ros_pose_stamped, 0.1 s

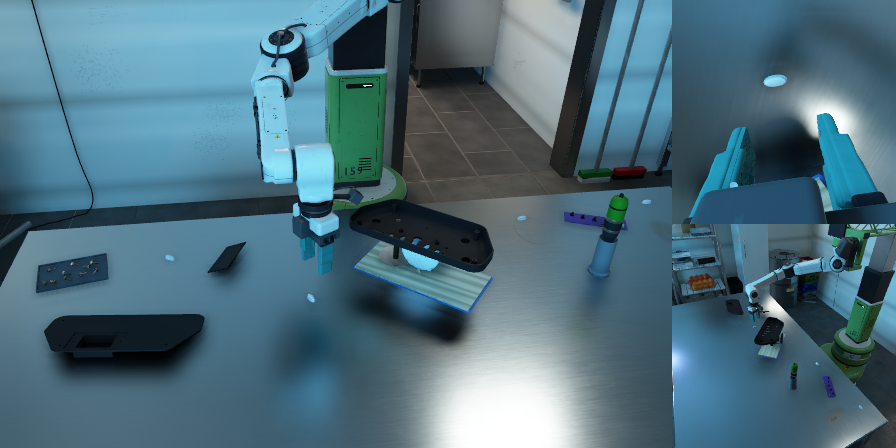R 871 -240 92, 0 0 -100, -88 -48 0, 50. Base. Camera 1875 -340 844, -83 12 -55, 14 99 0
pose: {position: {x: 0.8709, y: -0.2396, z: 0.0916}, orientation: {x: 0.859, y: -0.511, z: -0.001, w: 0.001}}
gripper: {position: 0.0495}
base: {forward: 0.0000, left: 0.0000, turn_left: 0.000}

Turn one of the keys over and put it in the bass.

pose: {position: {x: 0.8815, y: -0.2512, z: 0.0611}, orientation: {x: 0.850, y: -0.526, z: 0.002, w: 0.000}}
